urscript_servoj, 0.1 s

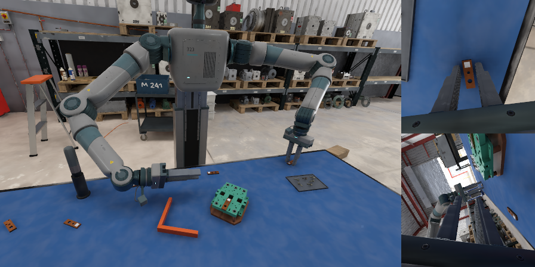R joints 44 48 -80 83 -14 53 -1, 535 -114 108, 0 100 -9, -50 -8 -86, 24. L joints 80 70 -122 115 -115 55 -17, 422 433 12, 0 0 -100, -94 -33 0, 27. Torso joints 770. Base. Camera 1069 -253 551, -86 24 -44, 25 97 4
servoj([0.7611, 0.8296, -1.3884, 1.4419, -0.2445, 0.9272, -0.0143]) # right
rq_move(207) # right
servoj([1.3935, 1.2190, -2.1334, 2.0109, -2.0000, 0.9591, -0.2891]) # left
rq_move(200) # left
set_torso([0.770])
set_base([0.000, 0.000, 0.0000])

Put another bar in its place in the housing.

servoj([1.3937, 1.2161, -2.1326, 2.0087, -1.9971, 0.9596, -0.2898]) # left
rq_move(236) # left
set_base([0.000, 0.000, -0.0001])
